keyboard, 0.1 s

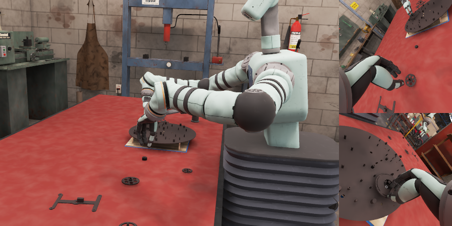R -83 429 1514, 0 100 0, -7 0 -100, 13, tips 13 26 104, 20 51 106, 5 52 105. L -56 351 978, -1 100 1, 65 1 -76, 15, tips 13 -26 104, 20 -53 105, 5 -53 105. Base. Camera 501, 1 25 97, 100 -5 0

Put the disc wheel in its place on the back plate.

R> f2 x2
